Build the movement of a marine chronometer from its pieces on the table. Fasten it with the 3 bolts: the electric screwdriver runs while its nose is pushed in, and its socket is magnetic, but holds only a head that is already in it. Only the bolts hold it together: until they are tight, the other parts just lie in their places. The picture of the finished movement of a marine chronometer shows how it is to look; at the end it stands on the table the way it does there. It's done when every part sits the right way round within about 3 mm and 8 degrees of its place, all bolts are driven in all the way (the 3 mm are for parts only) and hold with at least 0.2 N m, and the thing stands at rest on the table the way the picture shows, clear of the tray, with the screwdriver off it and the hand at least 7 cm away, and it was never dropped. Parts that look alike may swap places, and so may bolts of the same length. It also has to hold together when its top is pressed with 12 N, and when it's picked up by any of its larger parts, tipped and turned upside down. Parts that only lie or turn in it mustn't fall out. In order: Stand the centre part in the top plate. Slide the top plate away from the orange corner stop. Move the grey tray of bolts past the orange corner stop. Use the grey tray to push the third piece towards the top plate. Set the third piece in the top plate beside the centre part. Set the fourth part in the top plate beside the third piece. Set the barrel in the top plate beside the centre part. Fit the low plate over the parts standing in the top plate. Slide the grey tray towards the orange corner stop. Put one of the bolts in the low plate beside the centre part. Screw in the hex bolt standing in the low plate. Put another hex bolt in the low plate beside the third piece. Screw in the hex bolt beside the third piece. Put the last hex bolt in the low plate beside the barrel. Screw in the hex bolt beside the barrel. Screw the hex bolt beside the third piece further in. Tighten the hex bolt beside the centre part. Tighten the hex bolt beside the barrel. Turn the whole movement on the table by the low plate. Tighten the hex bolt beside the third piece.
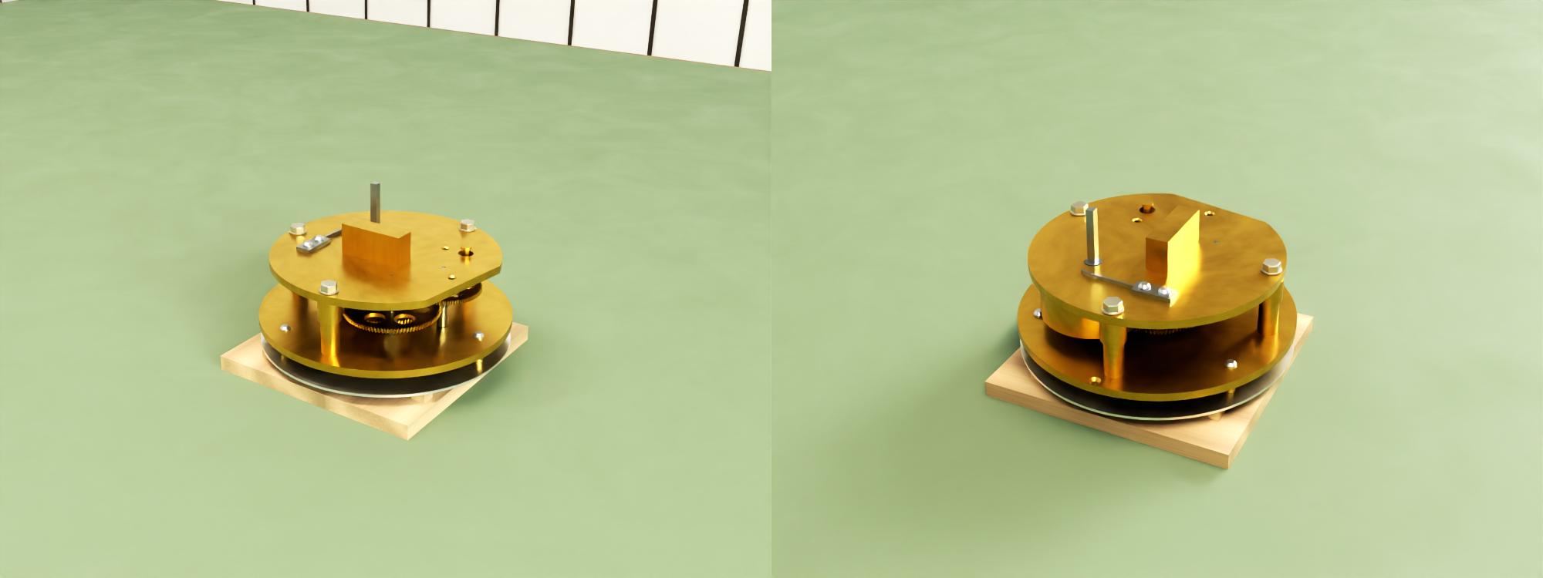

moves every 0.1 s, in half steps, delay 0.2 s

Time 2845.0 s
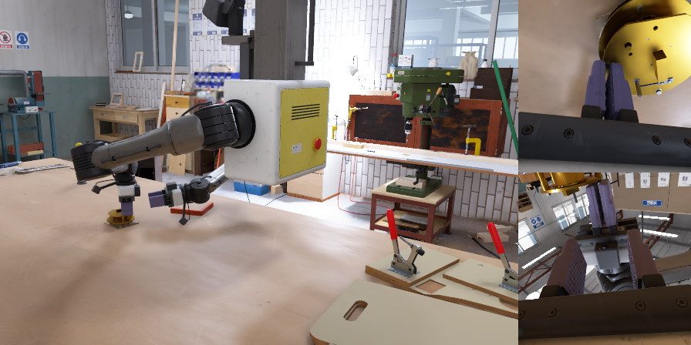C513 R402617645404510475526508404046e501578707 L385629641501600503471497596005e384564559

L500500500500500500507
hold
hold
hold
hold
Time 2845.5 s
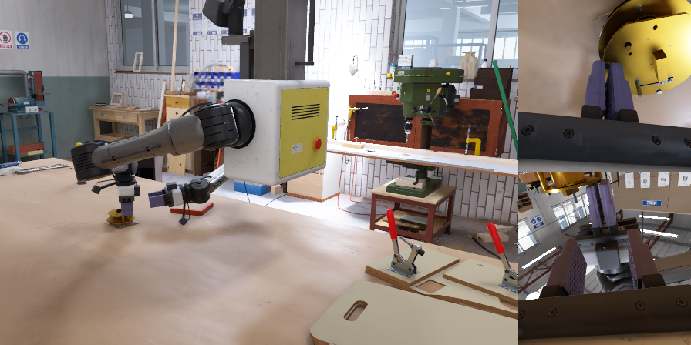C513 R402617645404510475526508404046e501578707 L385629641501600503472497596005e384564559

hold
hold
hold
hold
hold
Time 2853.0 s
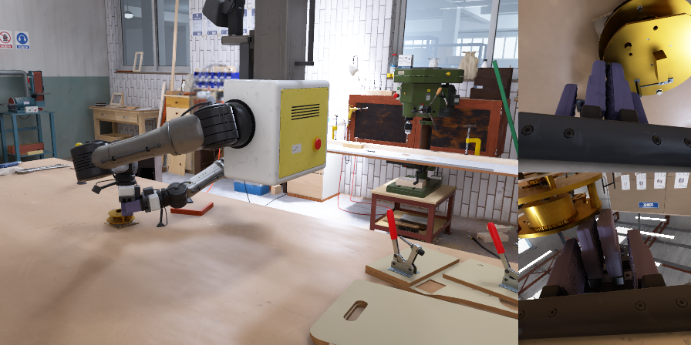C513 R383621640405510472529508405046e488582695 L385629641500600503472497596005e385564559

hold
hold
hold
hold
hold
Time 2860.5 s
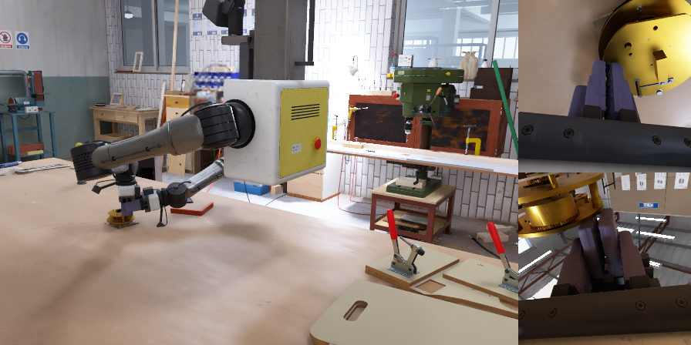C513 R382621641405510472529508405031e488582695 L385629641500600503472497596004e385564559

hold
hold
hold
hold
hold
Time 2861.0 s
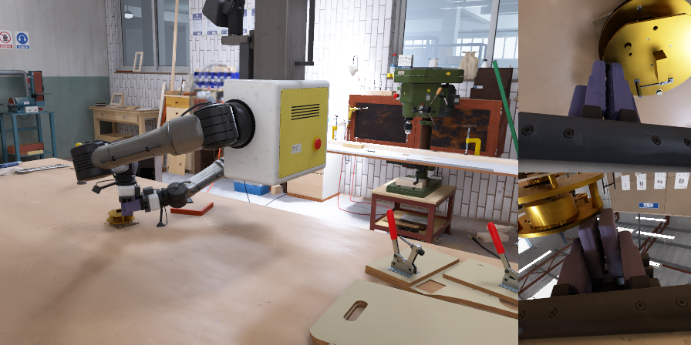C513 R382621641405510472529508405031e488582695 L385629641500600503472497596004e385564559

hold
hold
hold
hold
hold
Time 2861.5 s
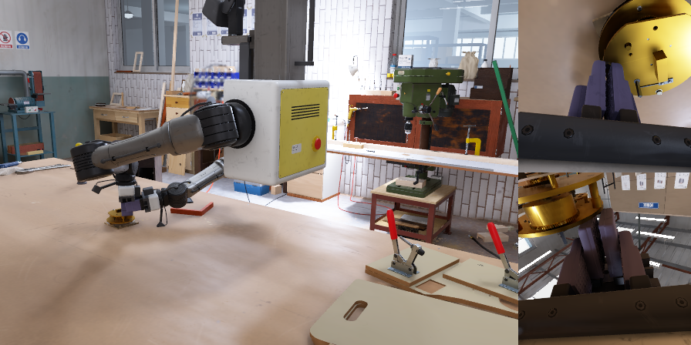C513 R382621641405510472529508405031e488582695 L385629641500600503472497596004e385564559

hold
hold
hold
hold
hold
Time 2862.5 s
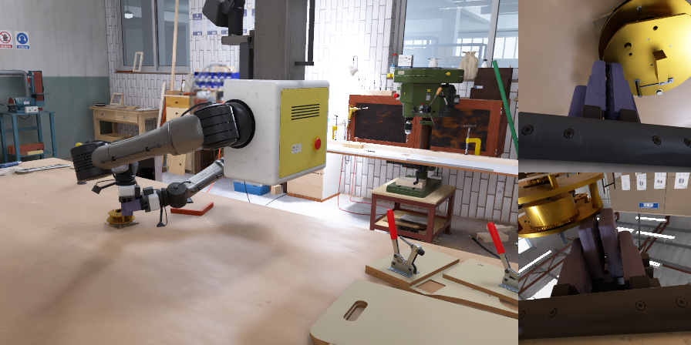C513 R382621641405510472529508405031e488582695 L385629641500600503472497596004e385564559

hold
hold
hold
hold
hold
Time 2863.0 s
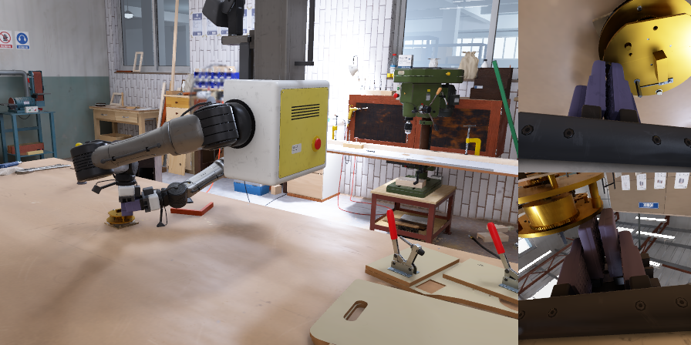C513 R382621641405510472529508405031e488582695 L385629641500600503472497596004e385564559

hold
hold
hold
hold
hold
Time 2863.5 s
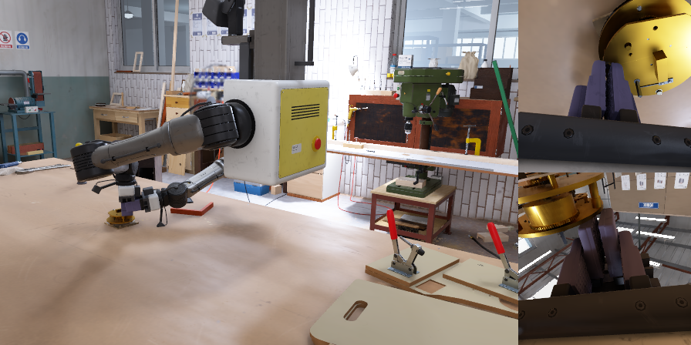C513 R382621641405510472529508405031e488582695 L385629641500600503472497596004e385564559

hold
hold
hold
hold
hold
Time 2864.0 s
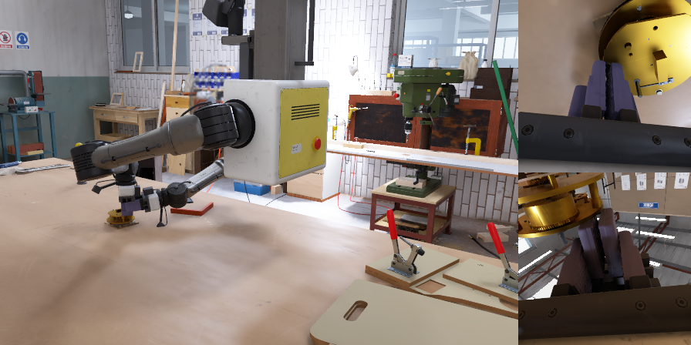C513 R382621641405510472529508405031e488582695 L385629641500600503472497596004e385564559

hold
hold
hold
hold
hold
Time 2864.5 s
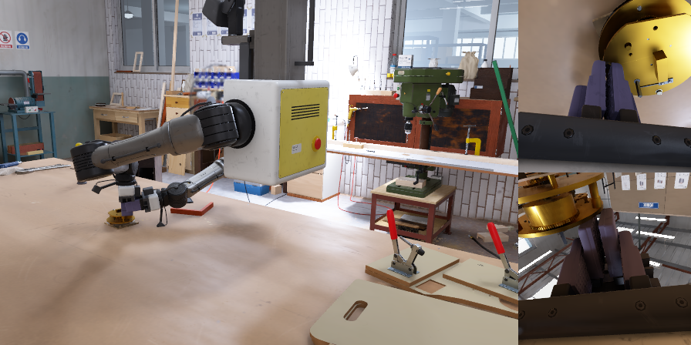C513 R382621641405510472529508405031e488582695 L385629641500600503472497596004e385564559

R503500500500502500500 L501534499500504497500
R503500497500514500500 L501534499500516497500
R503500497500526500500 L502534496500528497500
R503500497500532500500e481500482 L502534496500534497500
R503500497500534500500 L500534494500536497500
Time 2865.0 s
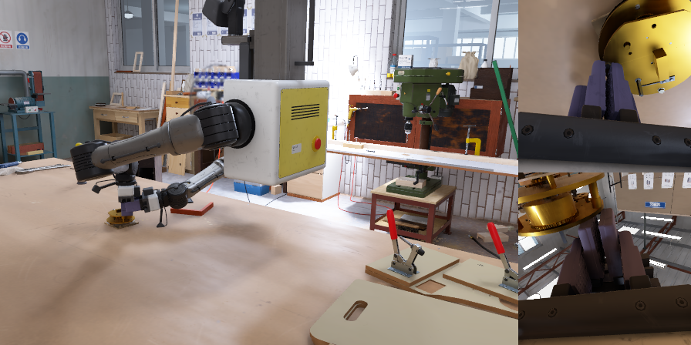C513 R383621640403510479522508403031e487582695 L385629641500600503479497598004e385564559

R503500497500534500500 L500534494500536497500
R503500497500534500500 L500534494499536499500
R503500497499534501500 L500534494499536499500
R503500497499534501500 L499534496499536499500
R503500497500534500500 L499534496499536499500
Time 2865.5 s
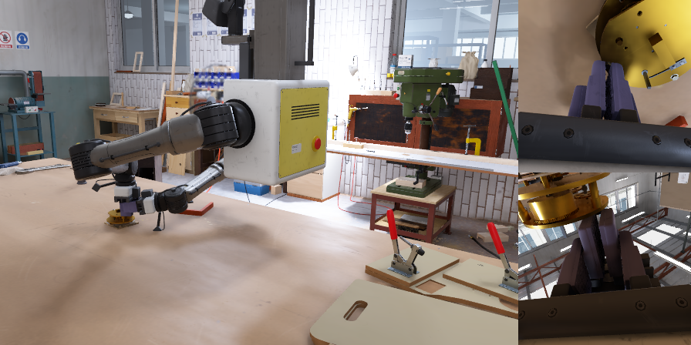C513 R383621639401511510491508401031e483584689 L386629639501600503510497599004e384563558

R503500497500532500500 L499534496500532497500
R504500499500520500500 L499534496500520497500
L500534497497508497500
hold
hold
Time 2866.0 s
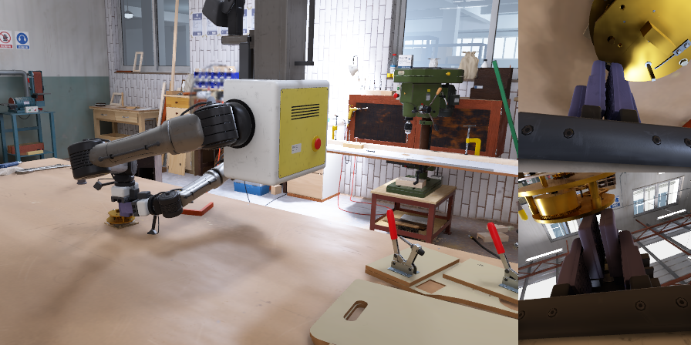C513 R384621639406510533468508406031e480590679 L386629638501600503533497594005e384563557

hold
hold
hold
hold
hold
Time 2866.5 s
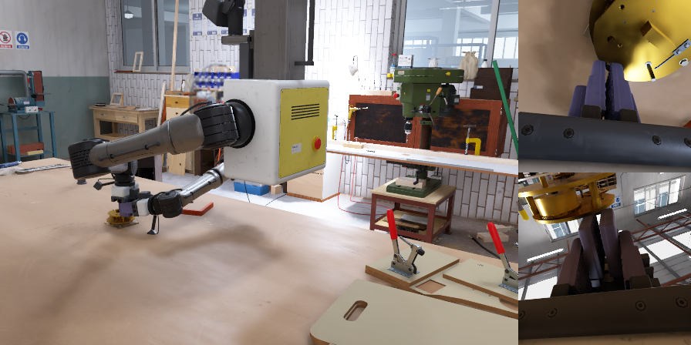C513 R384621639406510533468508406031e480590679 L386629638501600503533497594005e384563557

hold
hold
hold
hold
hold
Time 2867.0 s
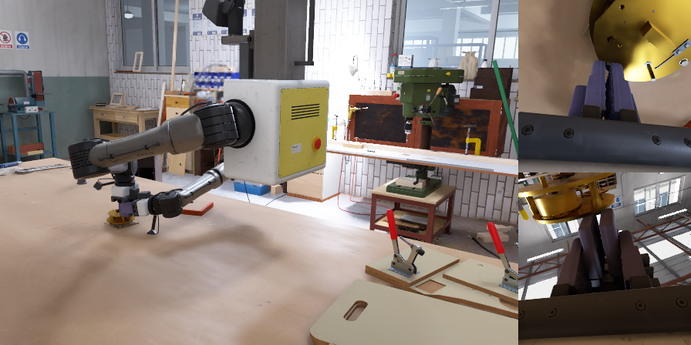C513 R384621639406510533468508406031e480590679 L386629638501600503533497594005e384563557

hold
hold
hold
hold
hold
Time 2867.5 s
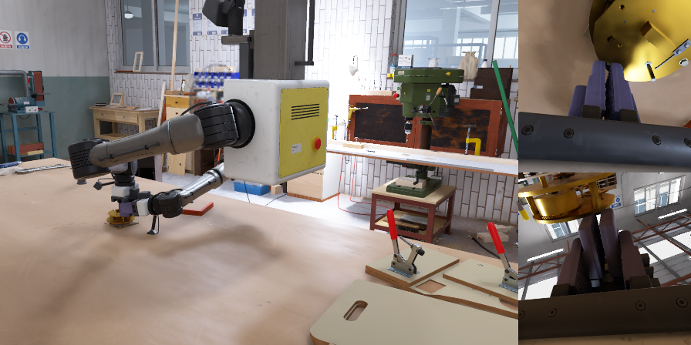C513 R384621639406510533468508406031e480590679 L386629638501600503533497594005e384563557

hold
hold
hold
hold
hold
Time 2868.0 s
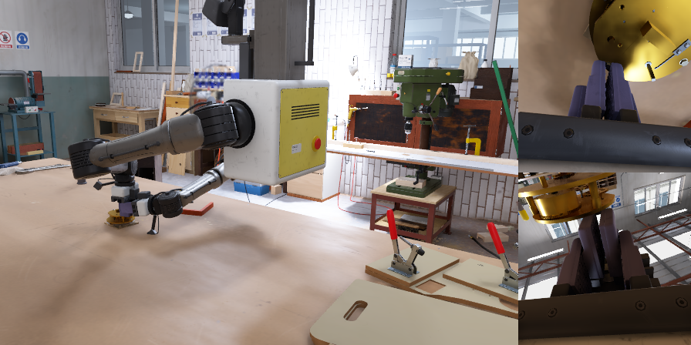C513 R384621639406510533468508406031e480590679 L386629638501600503533497594005e384563557

hold
hold
hold
hold
hold
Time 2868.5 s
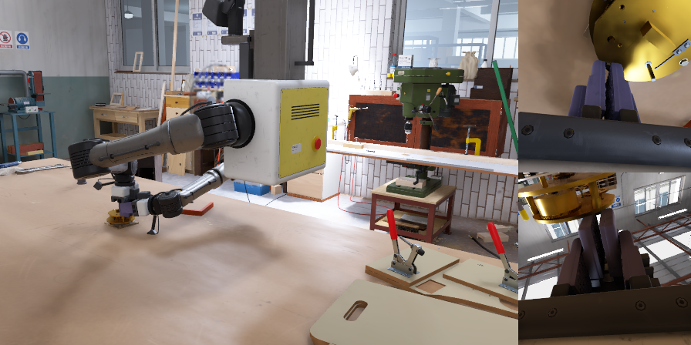C513 R384621639406510533468508406031e480590679 L386629638501600503533497594005e384563557

R503500500500500500515
hold
hold
hold
hold
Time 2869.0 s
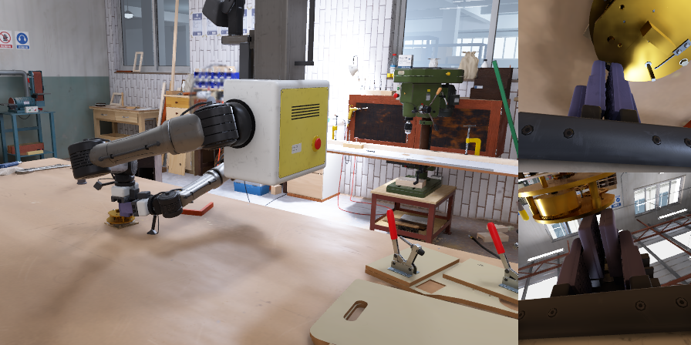C513 R384621639406510533468508406031e479590679 L386629638501600503533497594005e384563557

R504502502
R507500502
R517496498e501496507
R527492494 L501532499
R537492490 L501530499
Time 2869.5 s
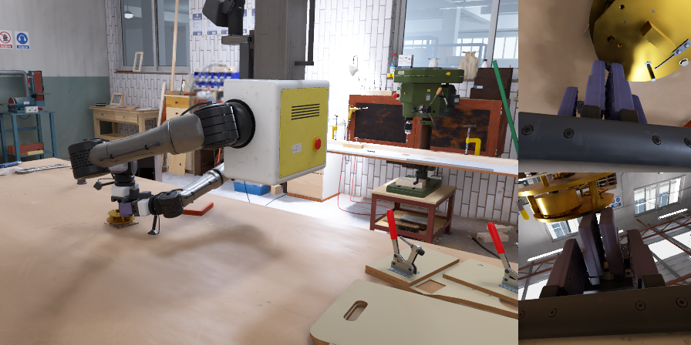C513 R384621638406510533468508406046e480590679 L386629638501600503533497594005e384563557

R540492487 L501528499
R540492487 L500526500
R531492490 L500524500
R520496495 L500522500
L500520500
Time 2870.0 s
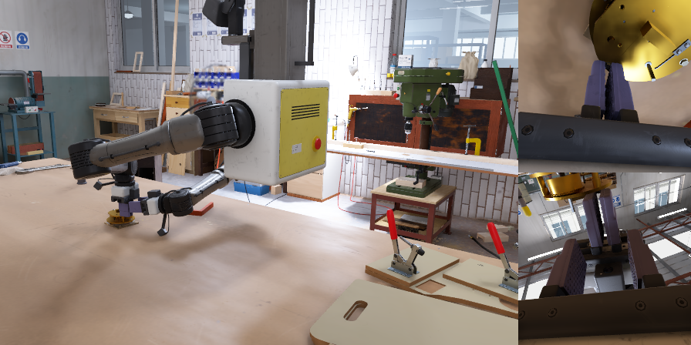C513 R393619635406510533468508406046e483591682 L386629638501600502533497594005e384563557

L500518500
L500514500
L501512499
L501510499
L501508499
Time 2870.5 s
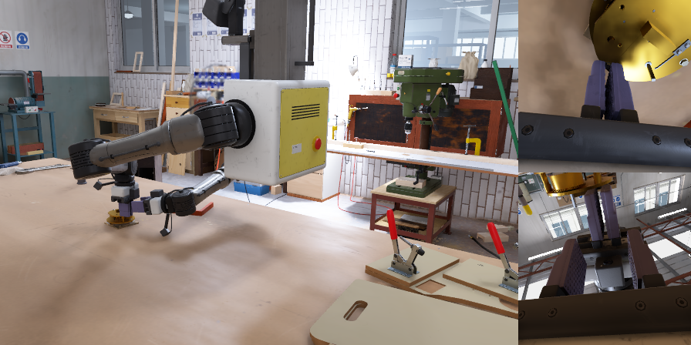C513 R396618634406510533468508406046e484591683 L386629638501600502533497594005e384563557

R500500500 L501504499
L501502499
L501500499499500499514
L501500499500500500504
L501498499501502499509
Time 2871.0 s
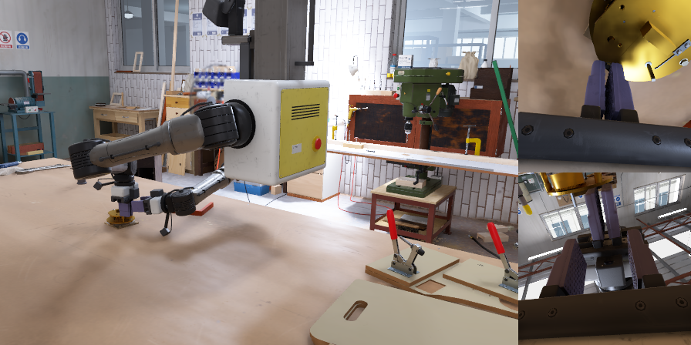C513 R396618635406510533468508406046e484591683 L386629638502600502533497594005e384563557

L500494500e497490503
L500490503499500499500
L500484503
L501484501
L501486499
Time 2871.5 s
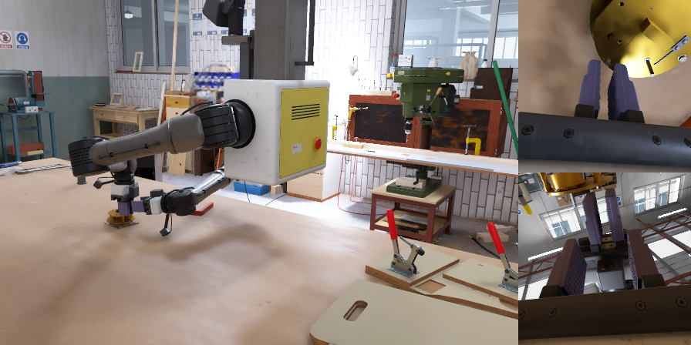C513 R396618635406510533468508406046e484591683 L386628637502600502534497594012e383561557

L500486497
L500486500
L499488501
hold
L500498500
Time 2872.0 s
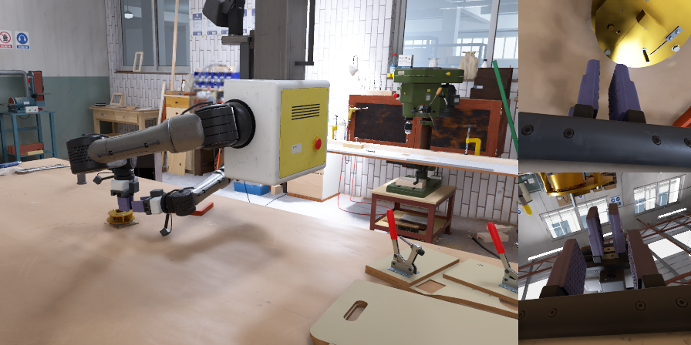C513 R396618635406510533468508406046e484591683 L386624637503600502534497594014e383559557

hold
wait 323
R506498500496500501500 L499500501500496500505
R521496502489500502500 L500500506500490500500
R538494506479500504500 L501500513500482500500
R551490510470500506500 L502500520501476501500
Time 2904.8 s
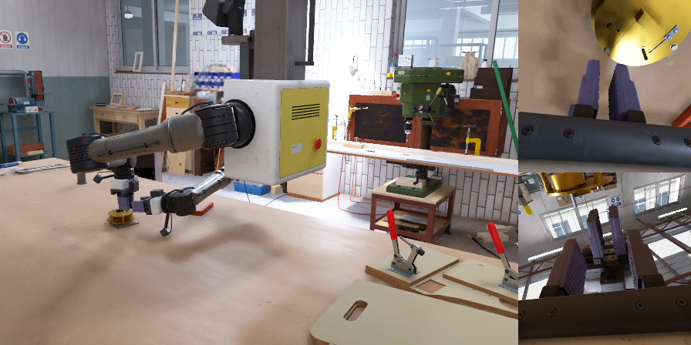C513 R396618635406510533468507406046e484591683 L386623638503600502533497595014e382559557

R556486510464500506500 L502498523501470501505
R558486509464500506500 L501498521500466500497
R558488506464500506500e549510529 L501498521500464500500
R556488508464502506500 L501498521500464500500
R556488508463502504500 L501498521500464500500
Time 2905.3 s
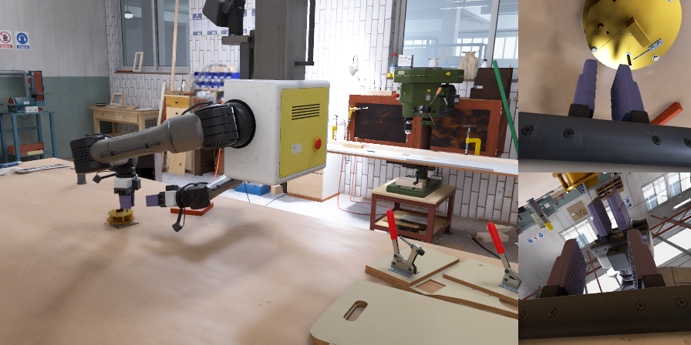C513 R407616636406514530468483407046e495595690 L386623642501600503513497599019e384560561

R558486506462502506500 L502498523500464500500
R558486506463502504500 L502498523500466500500
R555488506463502504500 L502500523500466500500
R549488506463502504500 L501500524500464500500e509496524
R546488506465502503500 L499500523500464500500
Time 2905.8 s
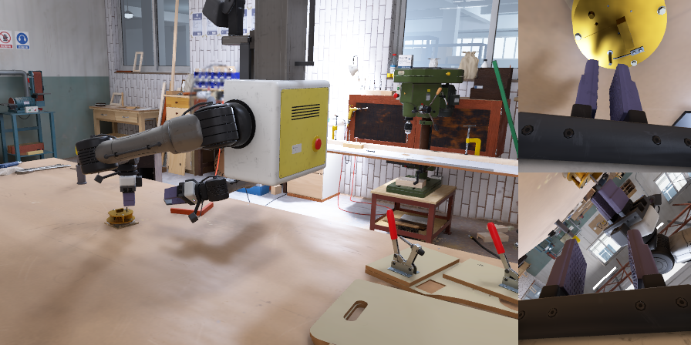C513 R424613637405520525468449420046e510598696 L385622649501600503477497597016e386561566

R545488507465504503500 L499498523501464501500
R539490507463504504500 L501500521499464501500
R535492505463504504500e542502513 L502500520499466501500
R534492507465502503500 L501500521500468500500
R529492508463502502500 L499498520501470501500
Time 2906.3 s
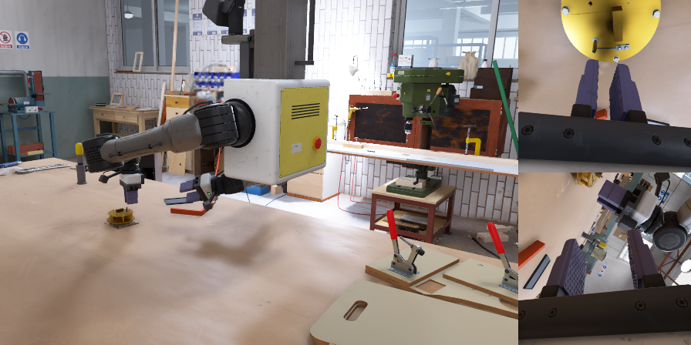C513 R436610638405524520469424443046e524600699 L384622656499600503446497584016e388561573

R527494508463504502500 L501498516501476501500
R525496507465504500500 L500500508500486500500
R522496506465504500500
R518496508463504502500 L500498500500498500500
R515496508463504502500
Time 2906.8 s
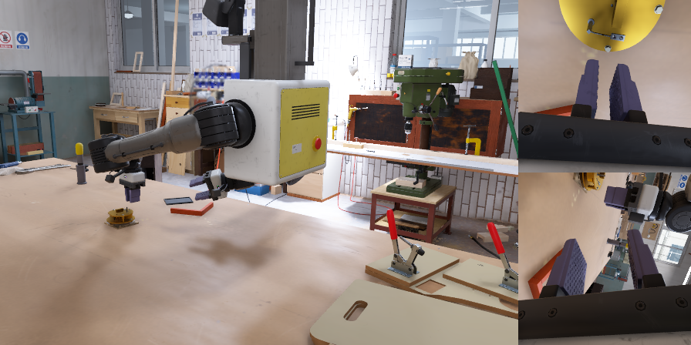C513 R444608640405529514469409472046e535599701 L384622660498600503428496569016e390562577

R514496509463504499500 L500500500
R512498508463506499500
R511496509463506499500
R510498507463504499500
R508498509465504497500
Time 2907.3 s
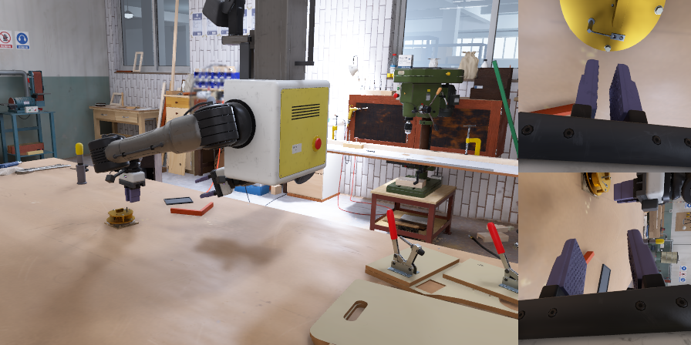C513 R448607641406532507468405506046e544598702 L384622660498600503427496569016e390562577

R507498507465506497500e518492505
R504500507465506497500
R501500507462506497500
R501498507463506496500
R504498507465506497500
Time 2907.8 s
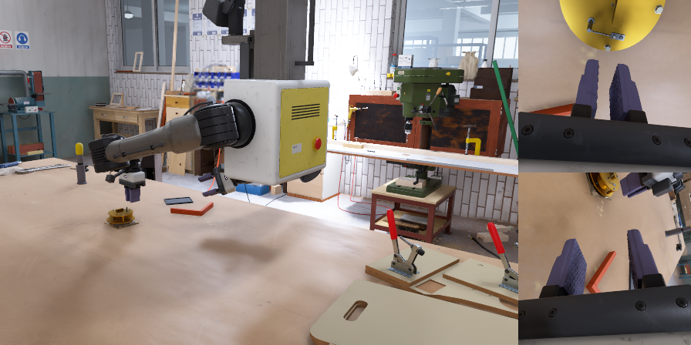C513 R450606642407535500467414538046e550597703 L384622660498600503427496569016e390562577

R503500509465506497500
R501502510463506496500
R500502508465504495500
R500500508465506495500
R500500508465506495500
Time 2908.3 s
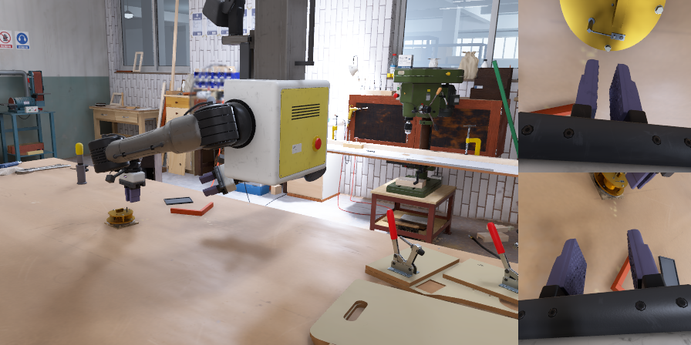C513 R451605644408537493468433567046e555596703 L384622660498600503427496569016e390562577

R501502507463506493500
R503500509463506493500
R501498510465506495500
R500500508466506493500
R500500508465506492500
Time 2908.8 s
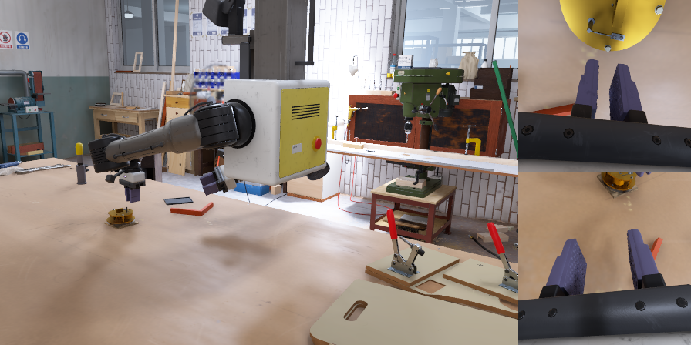C513 R451604646409539485469460586046e559594704 L384622660498600503427496569016e390562577

R501500507465506492500
R501500507465506492500e507490507
R501500507464506490500
R500498508464506490500
R500500508465506492500
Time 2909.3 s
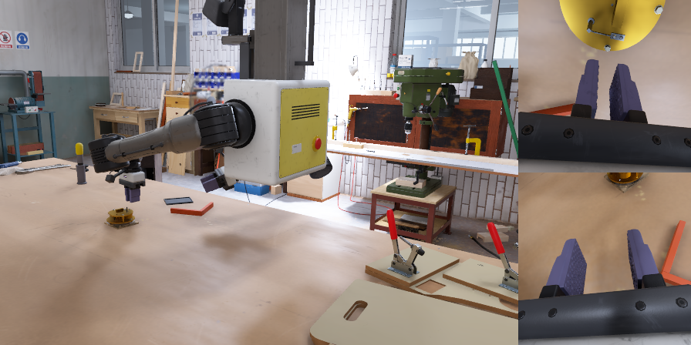C513 R451604648411539478472489595046e561593704 L384622660498600503427496569016e390562577

R500500508466506490500
R500500508466506490500
R501498510465506489500
R503500509465506489500
R503500509465506489500
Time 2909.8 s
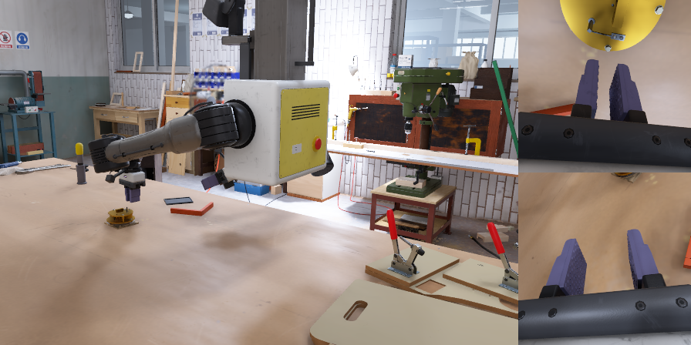C513 R451603651413539470478523595046e563591705 L384622660498600503427496569016e390562577

R500500508466506488500
R500500508466506488500
R500500508466506488500
R501500507466506488500
R500500506466506488500
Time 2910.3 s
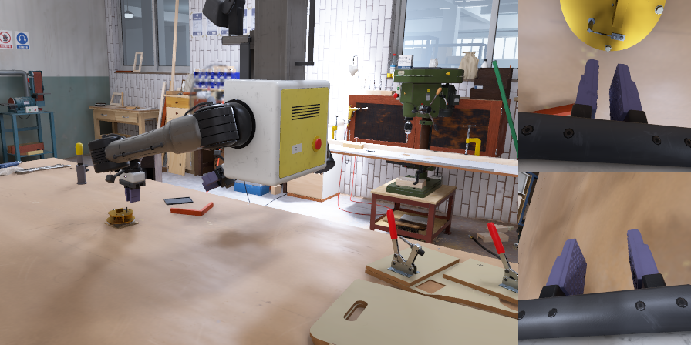C513 R451602654415537462488557582046e564588707 L384622660498600503427496569016e390562577

R498500507465506486500
R497500508467506485500
R497500508467506485500
R495500510468504486500
R494502508468504486500
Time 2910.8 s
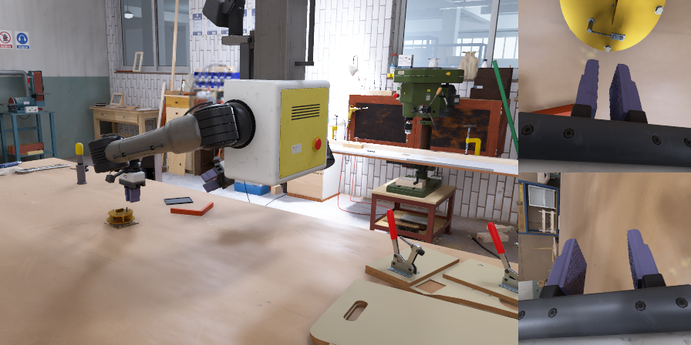C513 R450602657417535456501580560046e564586708 L384622660498600503427496569016e390562577

R493502510467506485500
R491502508467506485500
R490502507468504483500e484480515
R488502508468504483500
R485502511468504483500
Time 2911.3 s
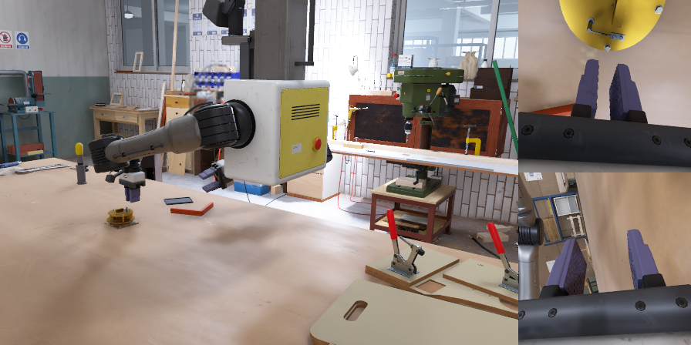C513 R448602660419531450516593533046e562582711 L384622660498600503427496569016e390562577

R485504511468504483500
R484504509468504483500
R481506506467504482500
R479506506468504480500
R474506508468504480500
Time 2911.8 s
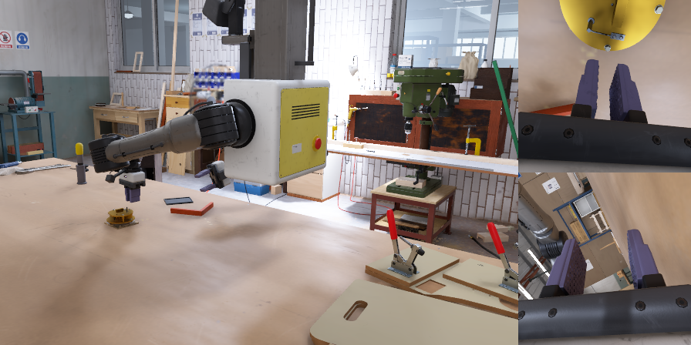C513 R445603663422528444530595506046e558580713 L384622660498600503427496569016e390562577

R471506510469504482500
R467508512469504482500
R463508510468502480500
R459508508468502480500
R456508508470504479500
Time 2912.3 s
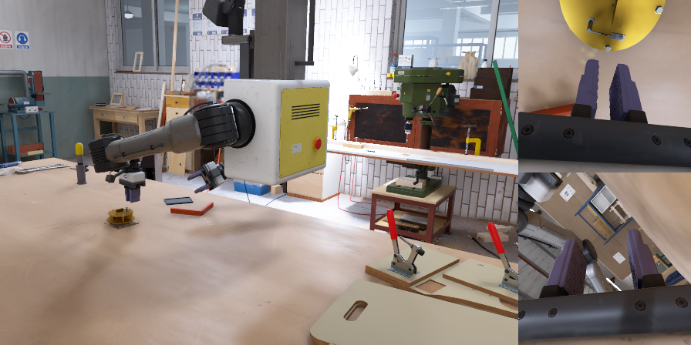C513 R437606666425524439547585475046e552585711 L384622660498600503427496569016e390562577

R453510511470504479500e452512495
R459510511477502484500
R477506505488500492500
hold
R503500500
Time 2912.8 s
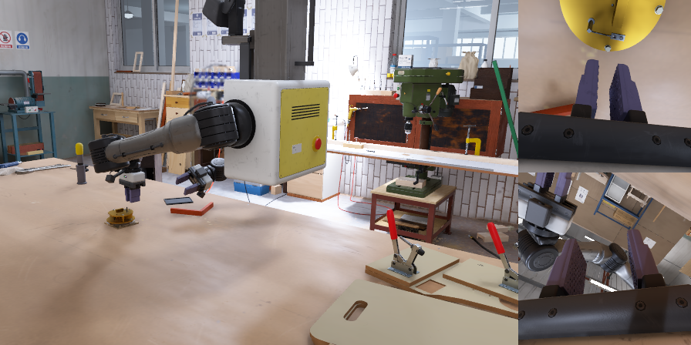C513 R425609669427519434559565453046e541590709 L384622660498600503427496569016e390562577

hold
hold
hold
hold
R494502500497500497500
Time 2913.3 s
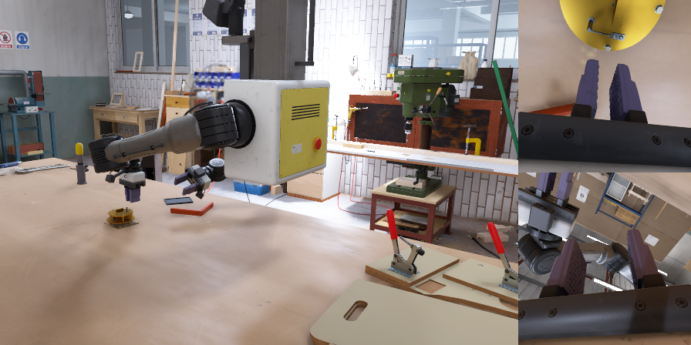C513 R424609669427519434560564452046e540590709 L384622660498600503427496569016e390562577

R473506503488502490500
R452510507475502482500
R440512509470502479500
R439512511470502479500
R442514511471502478500
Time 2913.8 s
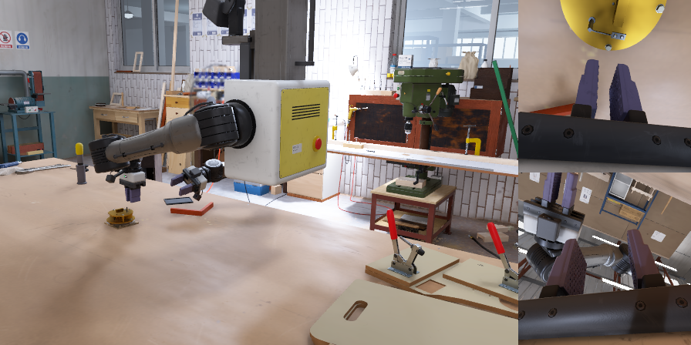C513 R419611670428518433564555446046e534592708 L384622660498600503427496569016e390562577

R443514509471500478500
R445514508471500478500
R445512508474502478500
R453512508477502481500
R466510507482500487500
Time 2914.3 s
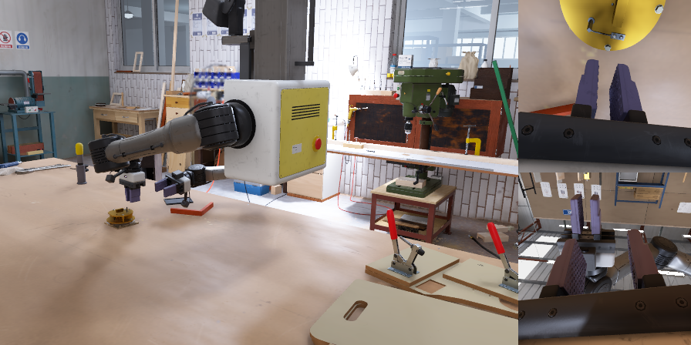C513 R405615672431513429571528435046e517594702 L384622660498600503427496569016e390562577

R483506505490500493500
hold
hold
hold
hold
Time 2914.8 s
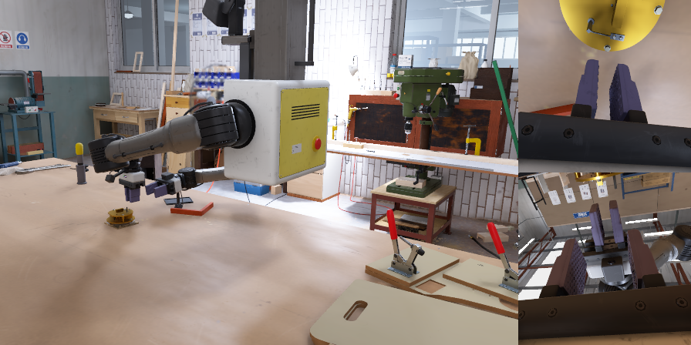C513 R396617674432510428573508432046e508594699 L384622660498600503427496569016e390562577

hold
hold
R500500500
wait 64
L500504500500500500497
L500510500500502500500
L501514499
L501516499500502500500
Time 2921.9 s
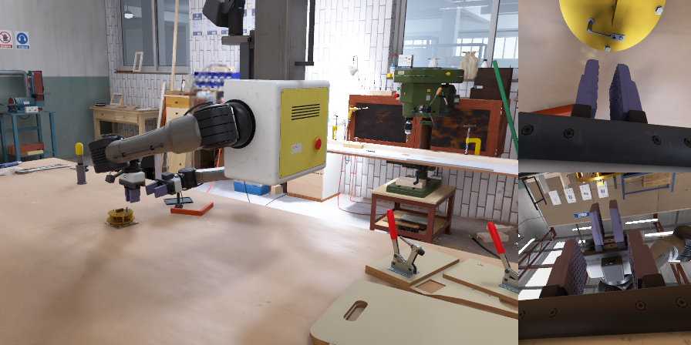C513 R396617674432511428573508432046e508594699 L384622660498600503427496569016e390562577

L500516500500504500497
L500518500
L500516500500502500500
L500514500
L499510501500502500500
